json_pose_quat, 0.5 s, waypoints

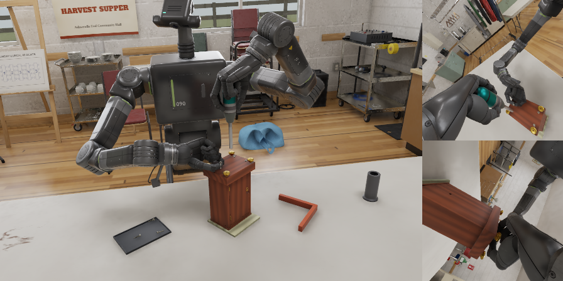R 495 53 206, 56 80 -20, -82 58 0, 0, tips 18 41 106, 19 53 107, 6 45 63, -11 43 56, -22 42 51. L 489 81 383, 1 -7 -100, -7 100 -7, 28, tips 16 -28 124, 23 -70 126, 7 -71 125, -10 -43 56, -22 -42 51. Base. Camera 1332 -71 654, -91 10 -40, 13 99 -5
{"right": {"position": [0.495, 0.053, 0.206], "rotation": [0.562, -0.358, 0.687, 0.290], "gripper": 0.000, "thumb": [0.018, 0.041, 0.106], "index": [0.019, 0.053, 0.107], "middle": [0.006, 0.045, 0.063], "ring": [-0.011, 0.043, 0.056], "little": [-0.022, 0.042, 0.051]}, "left": {"position": [0.489, 0.081, 0.383], "rotation": [0.002, -0.036, 0.999, -0.033], "gripper": 0.028, "thumb": [0.016, -0.028, 0.124], "index": [0.023, -0.070, 0.126], "middle": [0.007, -0.071, 0.125], "ring": [-0.010, -0.043, 0.056], "little": [-0.022, -0.042, 0.051]}, "base": [0.000, 0.000, 0.000]}

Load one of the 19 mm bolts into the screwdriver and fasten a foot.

{"right": {"rotation": [0.561, -0.359, 0.688, 0.289], "thumb": [0.019, 0.045, 0.103], "index": [0.020, 0.049, 0.105], "ring": [-0.010, 0.042, 0.056], "little": [-0.021, 0.042, 0.051]}, "left": {"position": [0.491, 0.049, 0.356], "rotation": [0.003, -0.019, 0.999, -0.039], "gripper": 0.012, "thumb": [0.017, -0.044, 0.119], "index": [0.022, -0.063, 0.123], "middle": [0.007, -0.062, 0.122], "ring": [-0.011, -0.043, 0.057], "little": [-0.021, -0.041, 0.051]}}
